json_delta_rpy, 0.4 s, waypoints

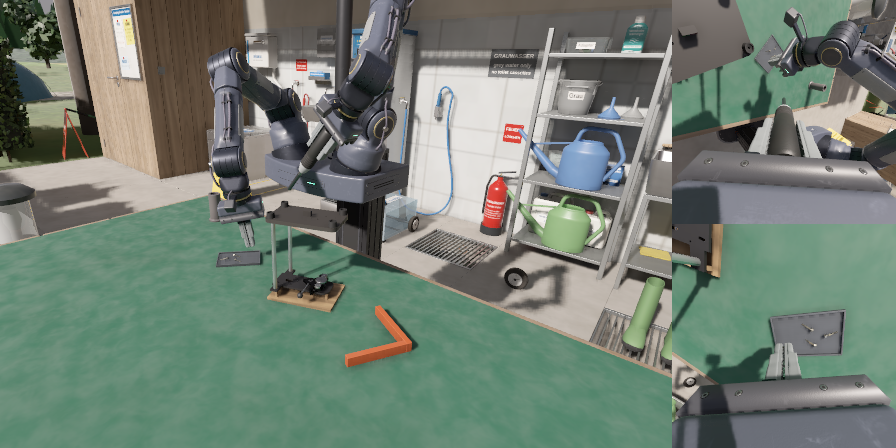R 462 110 53, -16 6 -98, 74 -66 -16, 2. L 367 268 315, 0 -65 -76, 0 -76 65, 33. Base. Camera 1046 920 501, -70 -61 -37, -66 75 3

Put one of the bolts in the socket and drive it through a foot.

{"right": {"position": {"x": -12.3, "y": -24.5, "z": 20.7}, "rotation": {"roll": -1.3, "pitch": 11.5, "yaw": -29.1}, "grip": 0.00}, "left": {"position": {"x": 0.0, "y": 0.4, "z": 0.7}, "rotation": {"roll": -0.1, "pitch": 0.0, "yaw": 0.0}, "grip": 0.00}, "base": {"forward": 0.0, "left": -0.1, "turn_left": 0.0}}
